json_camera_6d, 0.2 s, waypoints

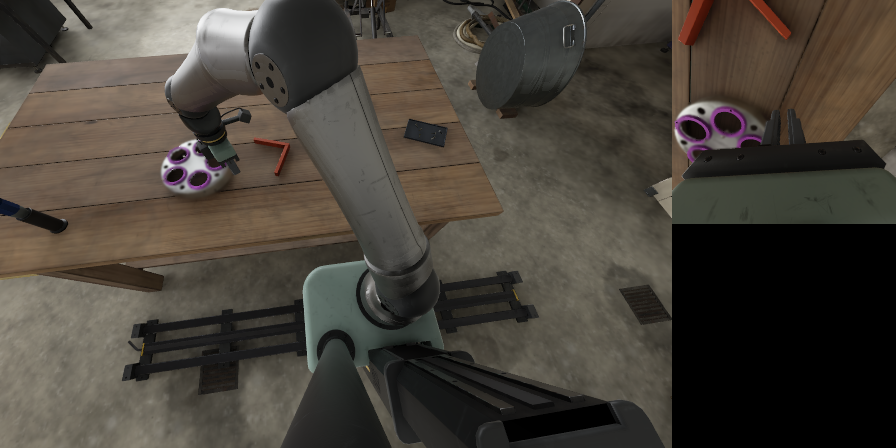R -295 -162 648, -2 40 92, 57 76 -32, 10. Base. Camera 632, 0 -40 -91
{"arm": {"position": [-0.295, -0.162, 0.648], "rotation": [0.823, -0.514, 0.242, 0.568, 0.757, -0.322], "gripper": 0.010}, "base": [0.000, 0.000, 0.000]}

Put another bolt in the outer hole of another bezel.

{"arm": {"position": [-0.242, -0.162, 0.651], "rotation": [0.849, -0.444, 0.286, 0.523, 0.784, -0.336], "gripper": 0.010}, "base": [0.000, 0.000, 0.000]}
